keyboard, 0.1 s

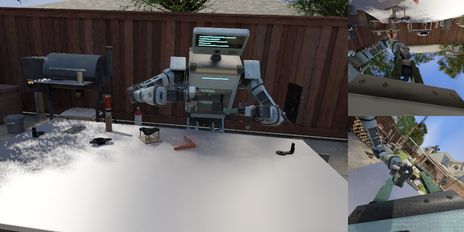R 212 241 1220, 100 0 -1, 0 -82 -57, 72. L 290 305 1202, -100 0 2, -1 -26 -97, 20. Base. Camera 522, 1 28 96, 100 -5 0

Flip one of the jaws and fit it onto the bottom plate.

R> d5 x10 L> x20
